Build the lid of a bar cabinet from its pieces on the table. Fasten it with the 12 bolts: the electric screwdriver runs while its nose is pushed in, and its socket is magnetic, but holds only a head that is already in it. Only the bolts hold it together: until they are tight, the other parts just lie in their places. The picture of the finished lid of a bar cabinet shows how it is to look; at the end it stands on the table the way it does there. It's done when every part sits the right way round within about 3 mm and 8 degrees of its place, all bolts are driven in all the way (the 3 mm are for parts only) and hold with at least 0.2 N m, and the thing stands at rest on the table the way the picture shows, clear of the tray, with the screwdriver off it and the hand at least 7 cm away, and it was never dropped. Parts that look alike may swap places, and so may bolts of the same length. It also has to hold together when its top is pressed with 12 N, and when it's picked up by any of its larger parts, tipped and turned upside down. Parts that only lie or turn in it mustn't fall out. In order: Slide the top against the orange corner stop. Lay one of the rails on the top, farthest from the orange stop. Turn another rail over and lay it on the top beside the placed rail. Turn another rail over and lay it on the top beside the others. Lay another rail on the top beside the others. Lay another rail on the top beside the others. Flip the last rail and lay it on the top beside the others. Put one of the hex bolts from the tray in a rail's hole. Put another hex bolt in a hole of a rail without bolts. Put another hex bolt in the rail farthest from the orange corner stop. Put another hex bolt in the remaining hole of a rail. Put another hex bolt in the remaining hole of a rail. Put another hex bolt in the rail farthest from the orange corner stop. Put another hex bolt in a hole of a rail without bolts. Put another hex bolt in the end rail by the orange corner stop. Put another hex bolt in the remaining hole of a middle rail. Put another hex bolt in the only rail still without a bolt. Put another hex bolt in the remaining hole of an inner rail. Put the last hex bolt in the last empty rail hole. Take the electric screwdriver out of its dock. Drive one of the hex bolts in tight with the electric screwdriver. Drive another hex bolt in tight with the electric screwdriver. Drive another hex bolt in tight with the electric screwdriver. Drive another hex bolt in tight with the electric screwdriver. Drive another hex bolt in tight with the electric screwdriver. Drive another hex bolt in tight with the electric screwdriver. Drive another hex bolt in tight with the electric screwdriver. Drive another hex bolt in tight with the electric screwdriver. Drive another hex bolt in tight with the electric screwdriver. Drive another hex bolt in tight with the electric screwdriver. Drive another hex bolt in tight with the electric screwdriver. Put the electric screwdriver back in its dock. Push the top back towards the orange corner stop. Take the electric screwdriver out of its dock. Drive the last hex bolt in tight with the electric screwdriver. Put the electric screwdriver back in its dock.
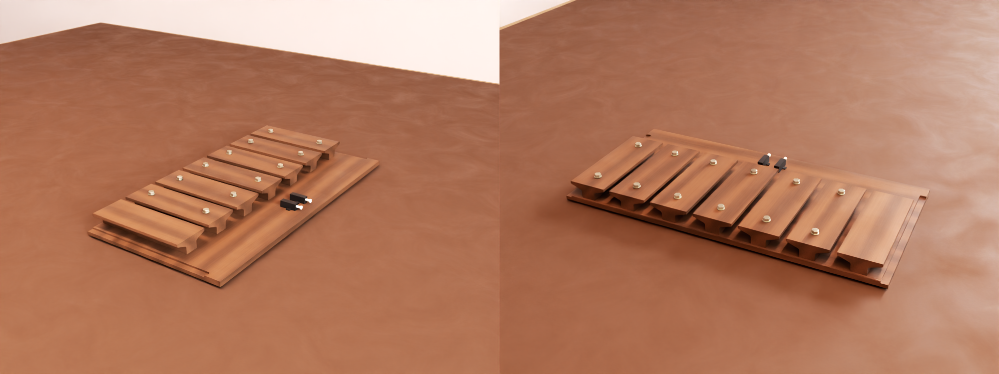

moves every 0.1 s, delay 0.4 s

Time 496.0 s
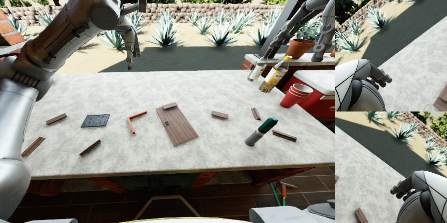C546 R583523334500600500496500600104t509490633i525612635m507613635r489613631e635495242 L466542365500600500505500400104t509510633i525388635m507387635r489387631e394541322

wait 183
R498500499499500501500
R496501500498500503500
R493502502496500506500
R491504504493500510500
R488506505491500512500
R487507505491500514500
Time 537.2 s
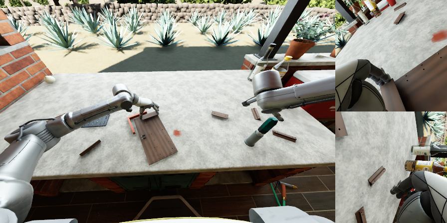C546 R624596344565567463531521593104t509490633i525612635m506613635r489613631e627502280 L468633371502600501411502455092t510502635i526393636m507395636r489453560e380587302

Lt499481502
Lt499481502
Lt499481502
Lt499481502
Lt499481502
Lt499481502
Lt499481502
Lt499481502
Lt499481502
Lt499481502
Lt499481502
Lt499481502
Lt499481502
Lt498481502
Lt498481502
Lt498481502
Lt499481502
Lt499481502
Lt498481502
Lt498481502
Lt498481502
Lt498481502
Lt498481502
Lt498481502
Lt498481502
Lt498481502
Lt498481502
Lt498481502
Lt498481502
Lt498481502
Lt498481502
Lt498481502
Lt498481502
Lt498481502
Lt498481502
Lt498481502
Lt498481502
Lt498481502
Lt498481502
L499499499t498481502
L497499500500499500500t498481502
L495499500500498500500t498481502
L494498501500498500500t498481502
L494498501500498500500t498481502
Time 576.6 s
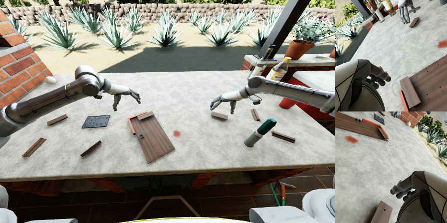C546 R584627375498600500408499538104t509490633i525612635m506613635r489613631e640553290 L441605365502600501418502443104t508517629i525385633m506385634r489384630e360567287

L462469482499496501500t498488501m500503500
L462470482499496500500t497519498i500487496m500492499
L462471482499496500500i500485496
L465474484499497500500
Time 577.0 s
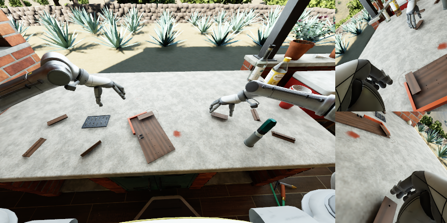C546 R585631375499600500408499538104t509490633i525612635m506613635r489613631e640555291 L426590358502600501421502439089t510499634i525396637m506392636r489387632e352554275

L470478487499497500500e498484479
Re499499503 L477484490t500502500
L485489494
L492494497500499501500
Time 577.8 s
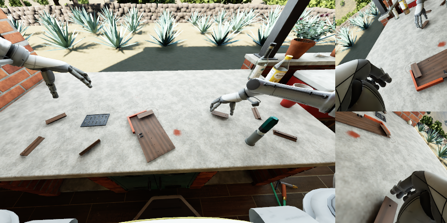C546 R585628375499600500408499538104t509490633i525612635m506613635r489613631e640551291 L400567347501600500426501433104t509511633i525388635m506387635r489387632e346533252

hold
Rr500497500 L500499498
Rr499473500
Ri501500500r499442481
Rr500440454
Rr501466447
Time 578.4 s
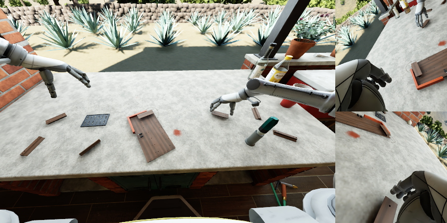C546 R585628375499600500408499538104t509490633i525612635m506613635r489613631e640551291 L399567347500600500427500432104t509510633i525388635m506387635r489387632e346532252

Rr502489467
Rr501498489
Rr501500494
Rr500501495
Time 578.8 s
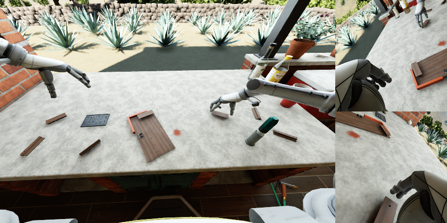C546 R585628375499600500408499538104t509490633i526612635m506613635r488553609e640551291 L399567346500600500427500432104t509510633i525388635m506387635r489387632e346532252

hold
hold
hold
hold
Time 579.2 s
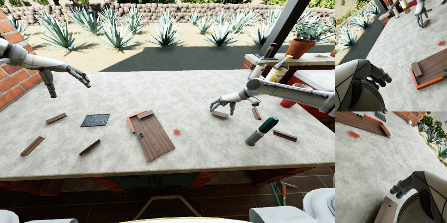C546 R585628375499600500408499538104t509490633i526612635m506613635r489543575e640551291 L399567346500600500427500432104t509510633i525388635m506387635r489387632e346532252

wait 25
R500501499
R499503500
R500507499501500500500
R500511499
R500509499
R499504499
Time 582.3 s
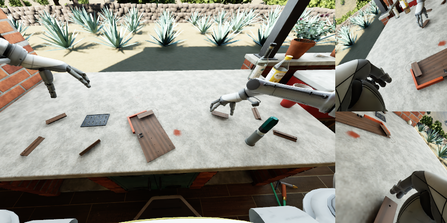C546 R585628375499600500408499538104t509490633i526612635m506613635r489544571e640551291 L399567346500600500427500432104t509510633i525388635m506387635r489387632e346532252

R499502499
R500502499
R501502499
R500501500
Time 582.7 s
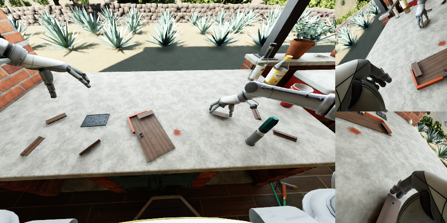C546 R585632375499600501408498538104t509490633i526612635m506613635r489544571e640554291 L399567346500600500427500432104t509510633i525388635m506387635r489387632e346532252

hold
hold
Rt500503501i500498501m500499500
Rt501506501i500495501m500495500
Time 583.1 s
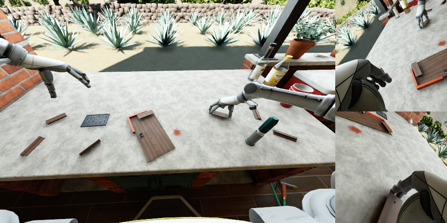C546 R584633375499600501408498538104t509490633i526612635m506613635r489544571e639554292 L399567346500600500427500432104t509510633i525388635m506387635r489387632e346532252

Ri500496500
Rt500502501i500501500m501500500
Rt500509502i499500500m500499500r500500499
Rt500515504i499497501m500496501r500500497
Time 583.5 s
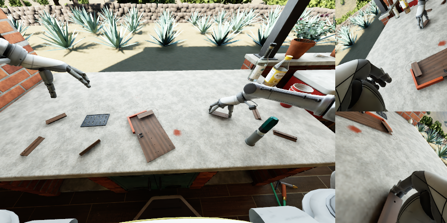C546 R584633375499600501408498538104t509490633i526612635m506613635r489544571e639554292 L399567346500600500427500432104t509510633i525388635m506387635r489387632e346532252

Rt500517504i499494502m500494501r500500497
Rt500515503r500500497
Rt500516502i500493502m500493500r500500497
R500498499t500515502r500500497
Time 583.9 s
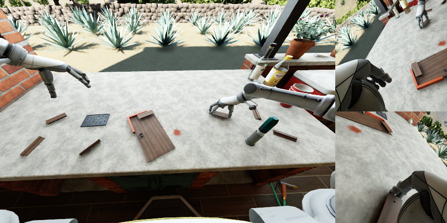C546 R584633375499600501408498538102t509491633i526610636m507609635r489544571e639554292 L399567346500600500427500432104t509510633i525388635m506387635r489387632e346532252

R500496499t500515502r500500497
R500493499t499515502r500501497
R500489499t499515503r500501497
R500488499t499515503r500501497
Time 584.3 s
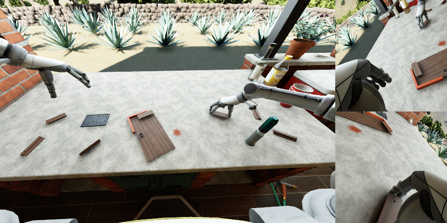C546 R584633375499600501408499538100t509494634i526611635m507609636r489544567e639554292 L399567346500600500427500432104t509510633i525388635m506387635r489387632e346532252

R500488499t499515503r500501498
R500492499t499515502
R500496499t499515502r500502499
Rt499515502
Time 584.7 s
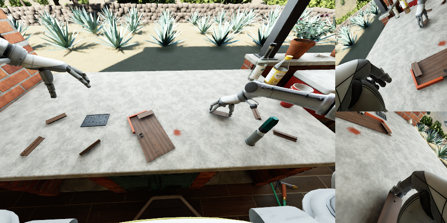C546 R584631375499600501408498538100t509493634i526610636m507609636r489545563e640553291 L399567346500600500427500432104t509510633i525388635m506387635r489387632e346532252

Rt499515503
Rt499515503
Rt499515502
Rt499516502
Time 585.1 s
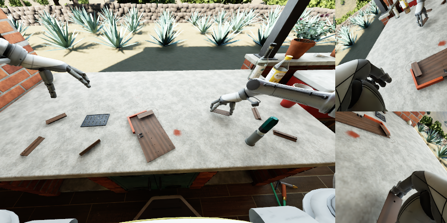C546 R584628375499600501408498538100t509493634i526610636m507609635r489546561e640552291 L399567346500600500427500432104t509510633i525388635m506387635r489387632e346532252

Rt499515502
Rt499515502
Rt499515503
Rt499515503
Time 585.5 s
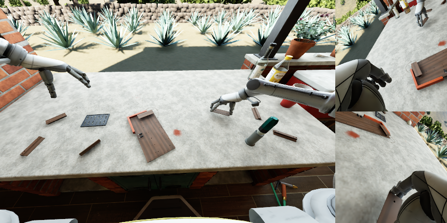C546 R584627375499600501408498538100t509493634i526610636m507609635r489547560e640552291 L399567346500600500427500432104t509510633i525388635m506387635r489387632e346532252

Rt499515502
Rt499515502
Rt499515502
Rt499515502
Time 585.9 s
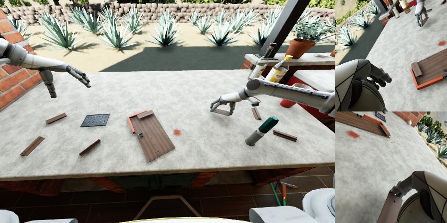C546 R584627375499600501408498538100t509493634i526610636m507609635r489547560e640552291 L399567346500600500427500432104t509510633i525388635m506387635r489387632e346532252

Rt499515503
Rt499515503
Rt499515502
Rt499515502
Rt499515502
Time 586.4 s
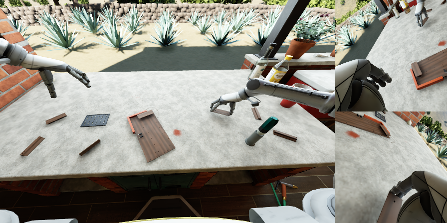C546 R584627375499600501408498538099t509494634i526610636m507609635r489547560e640552291 L399567346500600500427500432104t509510633i525388635m506387635r489387632e346532252

Rt498515502
Rt498515502
Rt498515502
Rt498514502
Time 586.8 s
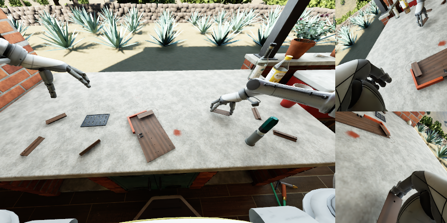C546 R584627375499600501408498538099t509494634i526610636m507609635r489547560e640552291 L399567346500600500427500432104t509510633i525388635m506387635r489387632e346532252

Rt498514502
Rt498514502
Rt498514502
Rt498514502
Rt498515502
Rt498514502
Rt498514502
Rt498514502
Rt498514502
Rt498514502
Rt498514502
Rt498514502
Rt498514502
Rt498514502
Rt498514502
Rt498514502
Rt498514502
Rt498514502
Rt497514502
Rt497514502
Rt497514502
Rt497514502
Rt497514502
Rt497514502
Rt497514502
Rt497514502
Rt497514502
Rt497514502
Rt497514502
Rt497514502
Rt497514502
Rt497514502
Rt497514502
Rt497514502
Rt497514502
Rt497514502
Rt497514502
Rt497514502
Rt497514502
Rt497514502
Rt496514502
Rt496514502m501493501
Rt496514502
Rt496515502m500494501
Rt496515502
Rt497515502
Rt497515502m500494500
Rt497515502
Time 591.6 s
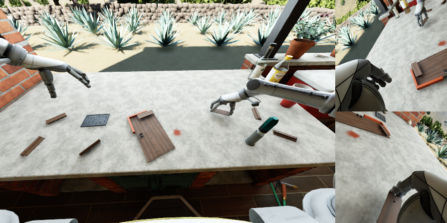C546 R584627375499600501408498538100t509493634i526610636m508608636r489547560e640552291 L399567346500600500427500432104t509510633i525388635m506387635r489387632e346532252

Rt497514502
Rt497514502
Rt497514502
Rt497514502
Rt497514502
Rt497514502
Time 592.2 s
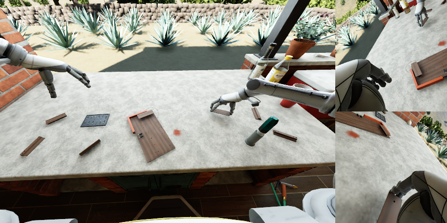C546 R584627375499600501408498538099t509493634i526610636m508608636r489547560e640552291 L399567346500600500427500432104t509510633i525388635m506387635r489387632e346532252

Rt497514502
Rt497514502
Rt497514502
Rt497514502
Rt497514502
Rt497514502
Rt497514502
Rt497514502
Rt497514502
Rt497514502
Rt497514502
Rt497514502
Rt497514502
Rt497514502
Rt497514502
Rt497514502
Rt497514502
Rt497514502
Rt497514502
Rt497514502
Rt497514502
Rt497514502
Rt497514502
Rt497514502
Rt497514502m499494500
Rt497514502
Rt497514502
Rt497514502
Rt497514502
Rt497514502
Rt497514502
Rt497514502
Rt497514502
Rt497514502
Rt497514502
Rt497514502
Rt497514502
Rt497514502
Rt497514502
Rt497514502
Rt497514502m500494501
Rt497514502
Rt497514502
Rt497514502
Rt497514502
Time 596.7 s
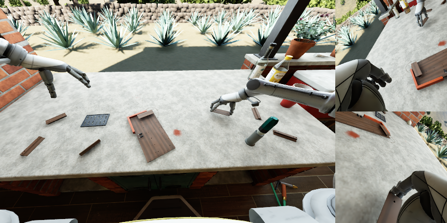C546 R584627375499600501408498538099t509493634i526610636m507608636r489547560e640552291 L399567346500600500427500432104t509510633i525388635m506387635r489387632e346532252

Rt497514502
Rt497514502
Rt497514502
Rt497514502
Rt497514502
Rt497514502
Rt496514502
Rt496514502
Rt496514502
Rt496515502m500494500
Rt496515502
Rt496515502
Rt496515502
Rt496515502
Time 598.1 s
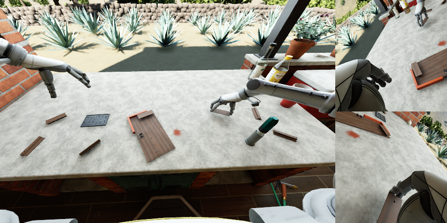C546 R584627375499600501408498538100t509493634i526610636m507608636r489547560e640552291 L399567346500600500427500432104t509510633i525388635m506387635r489387632e346532252

Rt496515502
Rt496515502
Rt496515502
Rt496515502
Rt496515502
Rt496515502
Rt496515502
Rt496515502
Rt496515502
Rt496515502
Rt496515502
Rt496515502
Rt496515502
Rt496515502
Rt496515502
Rt496515502
Rt496515502
Rt496515502
Rt496515502
Rt496515502
Rt496515502
Rt496515502
Rt496515502
Rt496515502
Rt496515502
Rt496515502
Rt496515502
Rt496515502
Rt496515502
Rt496515502
Rt496515502
Rt496515502
Rt496515502
Rt496515502
Rt496515502
Rt496515502
Rt496515502
Rt496515502
Rt496515502
Rt496515502
Rt496515502
Rt496515502
Rt496515502
Rt496515502
Rt496515502
Rt496515502
Rt496515502
Rt496515502
Rt496515502
Rt496515502
Rt496515502
Rt496515502
Rt496515502
Rt496515502
Rt496515502
Rt496515502
Rt496515502
Rt496515502
Rt496515502
Rt496515502
Rt496515502
Rt496515502
Rt496515502
Rt496515502
Rt496515502
Rt496515502
Rt496515502
Rt496515502
Rt495515502i500493502
Rt495515502
Rt495515502
Rt496515502
Rt496515502
Rt496515502
